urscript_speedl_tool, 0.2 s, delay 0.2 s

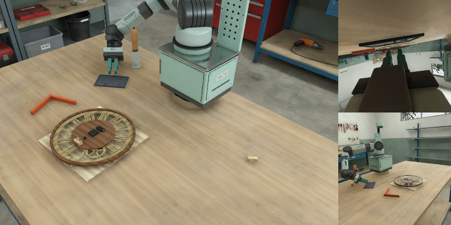R -257 747 1278, 4 45 -89, 100 0 4, 18. Camera 791, 1 62 79, 100 -2 0

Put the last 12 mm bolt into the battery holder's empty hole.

speedl(in_tool([0.000, 0.000, 0.000, 0.00, 0.00, 0.00]), a=5)
rq_move(198)
